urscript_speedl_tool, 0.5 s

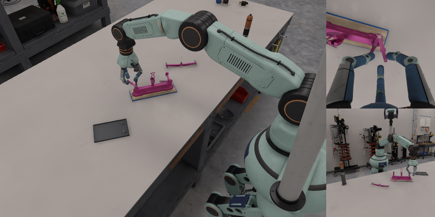R -162 749 905, 0 100 -1, -100 0 -2, 32, tips 0 -24 147, 21 12 146, -20 12 146. Base. Camera 836, 0 73 69, 100 1 0

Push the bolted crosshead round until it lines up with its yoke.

speedl(in_tool([0.000, 0.000, 0.000, 0.00, 0.00, 0.00]), a=5)
rq_move(195)
set_thumb([0.000, 0.000, 0.000])
set_index([0.000, 0.000, 0.000])
set_middle([0.000, 0.000, 0.000])
set_base([0.000, 0.000, 0.000])
